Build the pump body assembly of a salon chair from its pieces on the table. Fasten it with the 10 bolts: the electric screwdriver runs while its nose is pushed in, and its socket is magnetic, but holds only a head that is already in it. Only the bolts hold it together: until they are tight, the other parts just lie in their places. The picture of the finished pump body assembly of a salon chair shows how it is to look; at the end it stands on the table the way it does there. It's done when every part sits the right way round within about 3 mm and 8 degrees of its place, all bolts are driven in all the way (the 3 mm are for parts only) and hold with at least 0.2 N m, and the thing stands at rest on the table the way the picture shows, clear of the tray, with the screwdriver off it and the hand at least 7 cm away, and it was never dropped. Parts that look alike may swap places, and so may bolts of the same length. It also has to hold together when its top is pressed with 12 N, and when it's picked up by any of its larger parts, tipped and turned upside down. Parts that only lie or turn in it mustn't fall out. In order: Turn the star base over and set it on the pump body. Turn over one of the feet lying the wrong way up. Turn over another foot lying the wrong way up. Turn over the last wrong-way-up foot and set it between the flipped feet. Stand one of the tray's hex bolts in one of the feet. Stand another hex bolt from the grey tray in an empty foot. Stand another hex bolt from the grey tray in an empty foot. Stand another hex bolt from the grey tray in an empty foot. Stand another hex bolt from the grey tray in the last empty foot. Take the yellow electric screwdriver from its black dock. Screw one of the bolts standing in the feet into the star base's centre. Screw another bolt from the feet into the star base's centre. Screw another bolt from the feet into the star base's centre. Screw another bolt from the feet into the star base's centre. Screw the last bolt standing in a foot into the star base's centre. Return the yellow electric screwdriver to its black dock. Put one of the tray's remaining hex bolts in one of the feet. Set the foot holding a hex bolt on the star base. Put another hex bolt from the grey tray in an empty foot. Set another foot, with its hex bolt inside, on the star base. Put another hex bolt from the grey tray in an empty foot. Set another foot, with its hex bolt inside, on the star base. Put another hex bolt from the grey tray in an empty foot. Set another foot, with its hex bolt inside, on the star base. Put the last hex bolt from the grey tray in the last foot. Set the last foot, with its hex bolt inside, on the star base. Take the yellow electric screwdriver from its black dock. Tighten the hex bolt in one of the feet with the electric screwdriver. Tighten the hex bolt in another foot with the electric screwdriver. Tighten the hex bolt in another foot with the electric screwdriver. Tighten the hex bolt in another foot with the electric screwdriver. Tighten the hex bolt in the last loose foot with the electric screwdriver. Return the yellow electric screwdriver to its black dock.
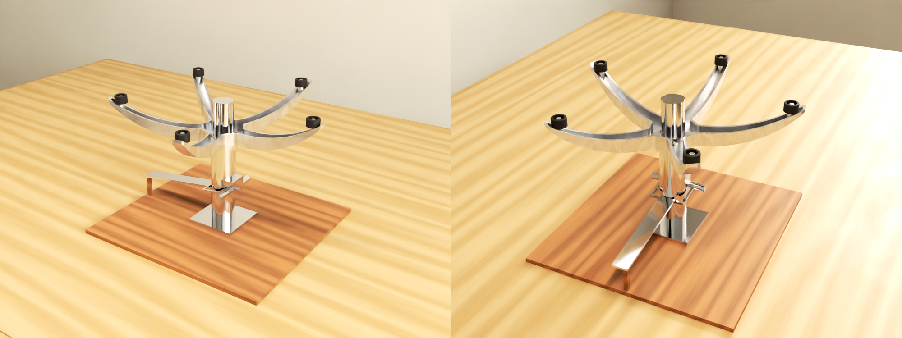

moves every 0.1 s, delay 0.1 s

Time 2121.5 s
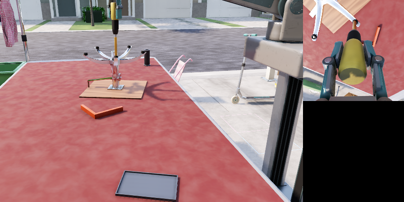C522 R463519553499600504567504426034e486470546

R502500499498526501500
R502500498498526501500
R501500496499526501500
R501500496499526501500
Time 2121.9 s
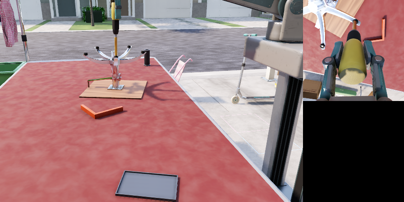C522 R463519552499600504546504411034e487470546

R501500496499526501500
R501500498498526501500
R501501498498525501500
R499500498498525500500
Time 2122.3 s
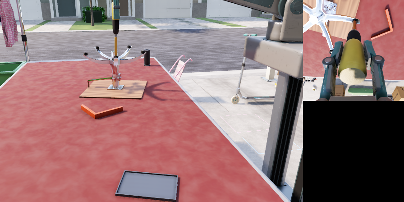C522 R464519551499600504519504402034e488470545

R499500496499526500500
R499500497499525500500
R500501498499519501500
hold
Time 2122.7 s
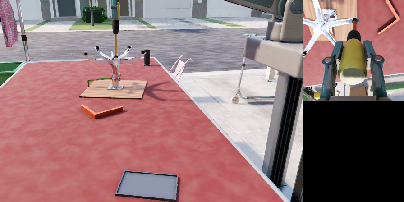C522 R463519550500600503490503401034e487470545

hold
R500501500
hold
hold
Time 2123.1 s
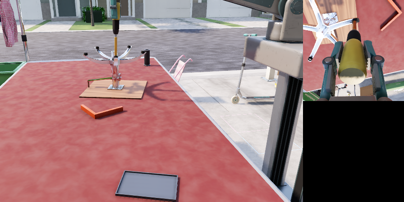C522 R464519550499600503481503402034e488470545

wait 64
R499500500
hold
hold
R499500501
hold
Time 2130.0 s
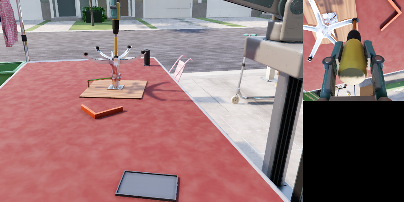C522 R464519550500600503481502402034e487470545

hold
hold
hold
hold
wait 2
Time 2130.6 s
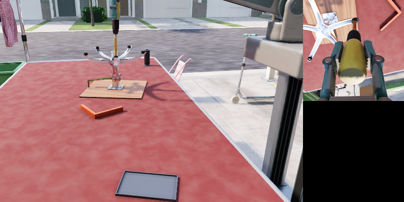C522 R463519550500600502481502402034e487470545

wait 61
R500501500
R500502500
hold
R499503500
